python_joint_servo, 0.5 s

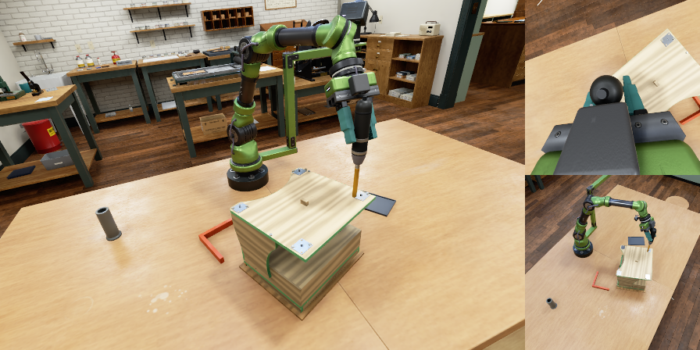R joints -23 17 -7 72 -33 74 8, 518 122 1115, 52 -6 -85, -13 -99 -1, 36. Camera 957 -238 1350, -83 26 -50, 35 93 -9
arm.servo_j([-0.409, 0.298, -0.114, 1.249, -0.571, 1.283, 0.136])
arm.gripper.move(0.036)

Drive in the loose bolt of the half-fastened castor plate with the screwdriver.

arm.servo_j([-0.438, 0.323, -0.114, 1.154, -0.615, 1.375, 0.120])
arm.gripper.move(0.026)
